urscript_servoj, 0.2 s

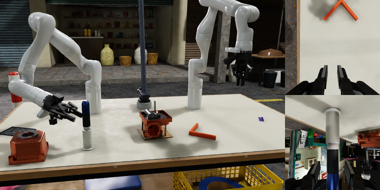R joints -37 53 12 106 -73 85 -19, 525 -396 147, 47 82 -34, -87 50 0, 50. L joints 1 19 13 91 -4 71 94, 490 390 272, 0 0 -100, -99 -14 0, 20. Camera 1592 -265 513, -96 15 -25, 16 99 0
servoj([-0.6479, 0.9221, 0.2042, 1.8458, -1.2794, 1.4864, -0.3332]) # right
rq_move(105) # right
servoj([0.0198, 0.3302, 0.2237, 1.5804, -0.0764, 1.2389, 1.6484]) # left
rq_move(194) # left

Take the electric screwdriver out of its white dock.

servoj([-0.6470, 0.9205, 0.2049, 1.8459, -1.2788, 1.4856, -0.3348]) # right
